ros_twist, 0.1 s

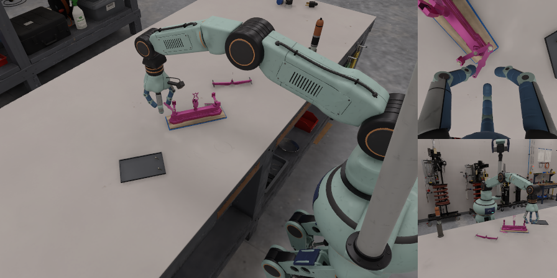R 663 61 87, 0 0 -100, 22 98 -1, 37, tips 0 -32 148, 21 12 146, -20 12 146. Base. Camera -14 649 836, 42 -54 -73, -79 -61 -1

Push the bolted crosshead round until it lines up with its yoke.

twist: {linear: {x: 0.001, y: 0.016, z: -0.004}, angular: {x: 0.05, y: 0.00, z: 0.21}}
gripper: {position: 0.023}
thumb: {thumb_x: 0.000, thumb_y: 0.014, thumb_z: -0.003}
index: {index_x: 0.000, index_y: 0.000, index_z: 0.000}
middle: {middle_x: 0.000, middle_y: 0.000, middle_z: 0.000}
cmd_vel: {linear: {x: 0.000, y: 0.000}, angular: {z: 0.00}}
